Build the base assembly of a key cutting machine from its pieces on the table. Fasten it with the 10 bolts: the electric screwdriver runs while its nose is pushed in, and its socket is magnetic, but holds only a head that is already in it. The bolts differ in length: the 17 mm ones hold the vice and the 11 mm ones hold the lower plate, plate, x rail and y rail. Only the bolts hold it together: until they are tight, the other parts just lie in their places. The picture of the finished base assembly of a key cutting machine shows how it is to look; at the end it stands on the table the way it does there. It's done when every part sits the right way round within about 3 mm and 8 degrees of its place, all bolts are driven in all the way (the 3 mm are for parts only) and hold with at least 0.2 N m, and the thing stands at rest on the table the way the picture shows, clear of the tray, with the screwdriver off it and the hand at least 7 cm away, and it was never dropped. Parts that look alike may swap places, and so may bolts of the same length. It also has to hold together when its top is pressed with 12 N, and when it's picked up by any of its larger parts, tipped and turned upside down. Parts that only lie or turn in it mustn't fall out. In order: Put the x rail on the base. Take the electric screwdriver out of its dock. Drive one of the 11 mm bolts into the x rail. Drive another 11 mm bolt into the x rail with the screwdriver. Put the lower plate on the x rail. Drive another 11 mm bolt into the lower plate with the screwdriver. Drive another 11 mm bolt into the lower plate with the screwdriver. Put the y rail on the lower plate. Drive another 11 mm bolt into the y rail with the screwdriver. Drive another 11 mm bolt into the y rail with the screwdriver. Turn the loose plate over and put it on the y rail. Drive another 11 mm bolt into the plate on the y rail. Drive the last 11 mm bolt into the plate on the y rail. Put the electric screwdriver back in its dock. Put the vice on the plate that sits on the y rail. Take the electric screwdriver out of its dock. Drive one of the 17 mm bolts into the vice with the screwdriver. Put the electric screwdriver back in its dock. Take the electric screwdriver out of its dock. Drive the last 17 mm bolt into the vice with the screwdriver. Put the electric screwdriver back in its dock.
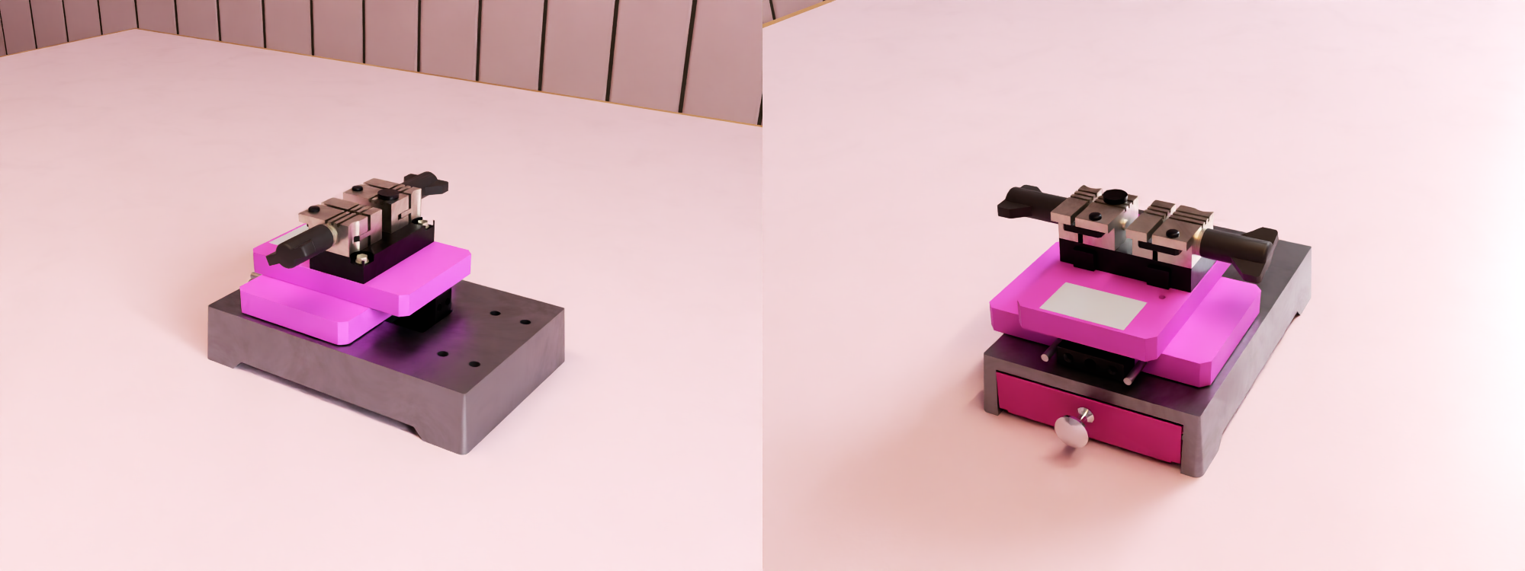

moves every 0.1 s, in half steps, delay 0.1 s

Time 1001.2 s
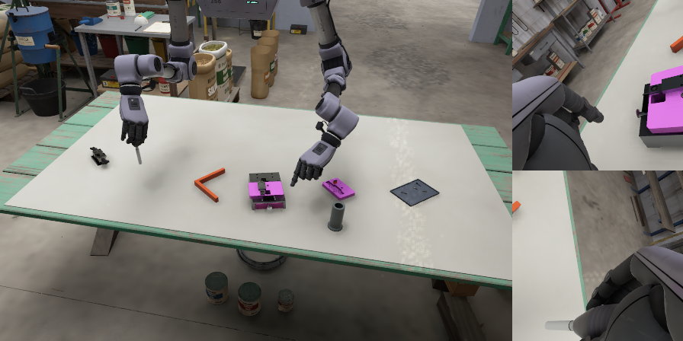C536 R403654507470595498551515415024t514525624i522564625m505564625r488559622l469559609e428628598 L542681491489599491577514563059t515505625i525406628m505456574r489460566l473463559e575620587

L567520567506506492500t501482502i500511501m500500498r500500498l500499498
L564522565505506495500t501466501i498527501m500500497r500500497l500500497
L565524569506506492500t502458496i497536497m500500497r500500497
R500498500 L562522566506504492500i498526495m500500497r500500497l500500498
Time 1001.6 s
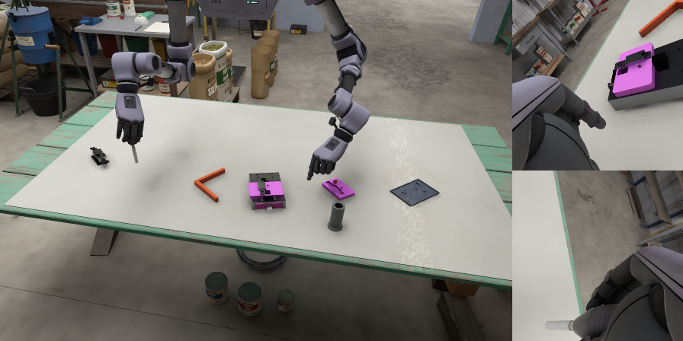C536 R401652505469595500548515414024t514525624i522564625m505564625r488559622l469559609e428628595 L556685505494600496580507560035t515488627i523421629m505456572r489460565l473462558e590609595

L554516555505504495500t499510498i501488497m500500503r500500503l500500503
L543512543503504495500t498525501i502476499
L529508528t499528501i503475500r500500503
L514504515501500498500t500518500i502485500m500500501
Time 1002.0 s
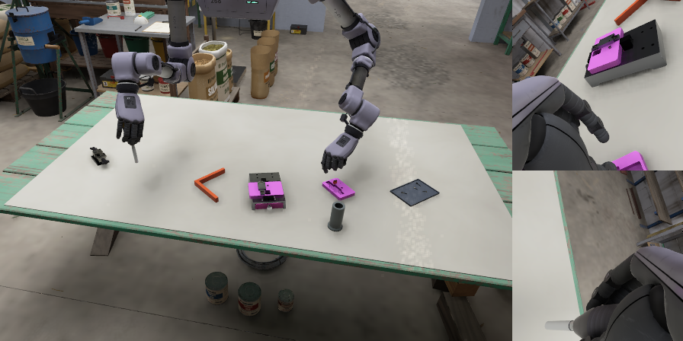C536 R402652505469595500548515414024t514525624i522564625m505564625r488559622l469559609e428628595 L569689518499600499582501558020t515477625i523428626m505456573r489460565l473463559e600599599

L505500505t500513500i501488500
L500500500t500512500i501489500
Lt500511500i501490500
hold
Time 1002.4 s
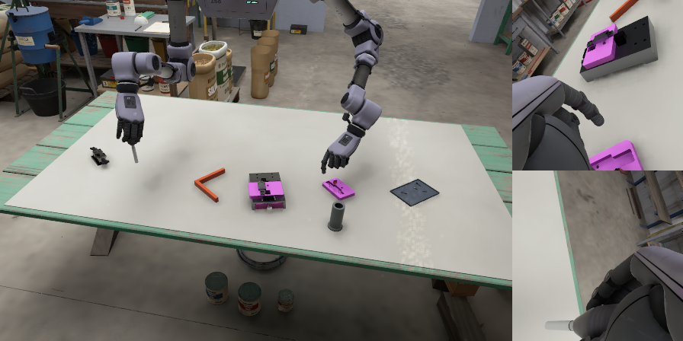C536 R401652505469595500548515414024t514525624i522564625m505564625r488559622l469559609e428628595 L571689520500600500582500558050t515498625i524410626m505456574r489460566l473463560e602597599

hold
hold
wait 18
L500508500
L502518500
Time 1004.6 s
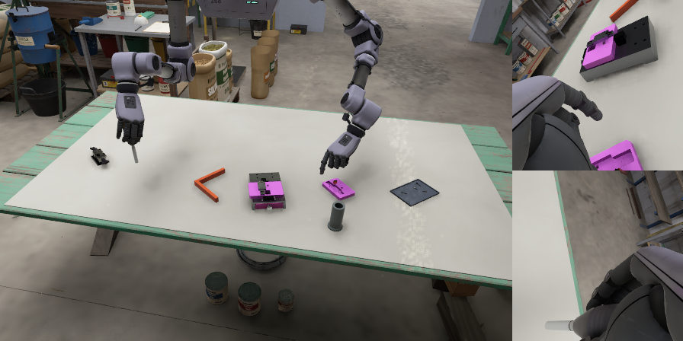C536 R401652505469595500548515414024t514525624i522564625m505564625r488559622l469559609e428628595 L571689520500600500582500558060t515505625i525403626m505456574r489460566l473463560e602597599

L502534500
L500546500502502501500
L500548500
L500544498
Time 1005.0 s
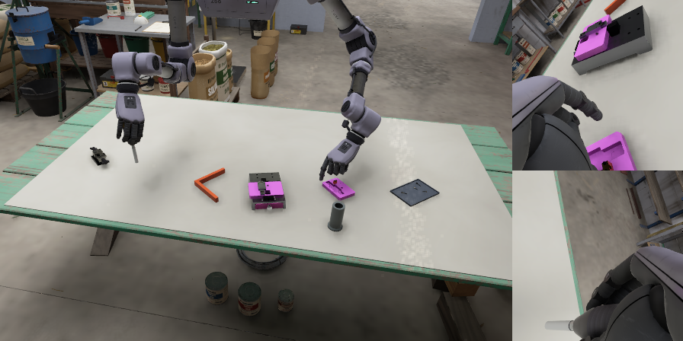C536 R401652505469595500548516414024t514525624i522564625m505564625r488559622l469559609e428628595 L571698520499600501582500557060t515505625i525403626m505456574r489460566l473463560e597602598

L501536498
L500526498
L500516500
L500510500
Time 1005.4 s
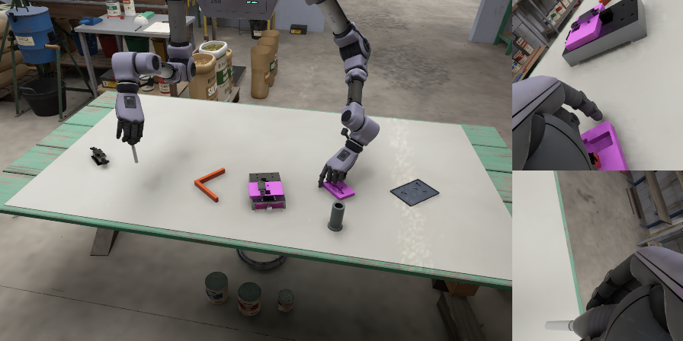C536 R401652505469595500548515414024t514525624i522564625m505564625r488559622l469559609e428628595 L571705520499600501582500557060t515505625i525403626m505456574r489460566l473463560e591608596

hold
hold
L500500500t500495501i500504501
Lt500484502i499515502m500500497r500500498l500500498
Lt501472501i498527500r500500497
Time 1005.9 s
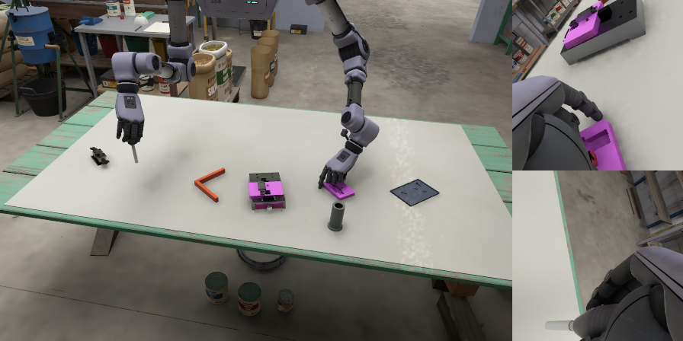C536 R401652505469595500548515414024t514525624i522564625m505564625r488559622l469559609e428628595 L571705520499600501582500557058t515503625i525404626m505456574r489460566l473463560e590609596

Lt501469499i497531498m500500497r500500497l500500497
Lm500500497r500500497
Lt501474497i498526497m500500497r500500497l500500498
Lt502474497m500500497r500500497l500500498
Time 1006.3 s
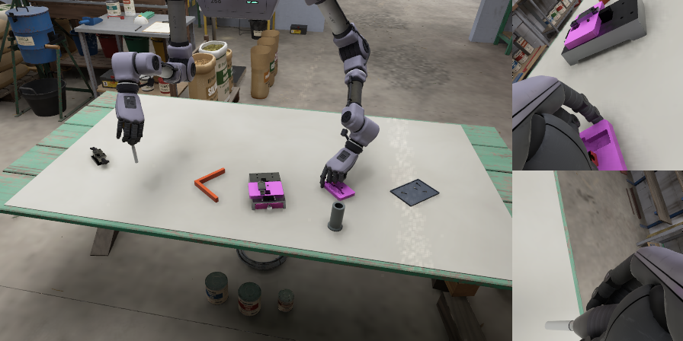C536 R401652505469595500548515414024t514525624i522564625m505564625r488559622l469559609e428628595 L571705520499600501582500557043t514493626i524414627m505456570r489460562l473463557e590609596

Lm500500497r500500497l500500498
Li498526496m500500497r500499497l500500498
Lt503474497i498527496m500500497l500499498
Lt503473497m500500497r500499498l500499498
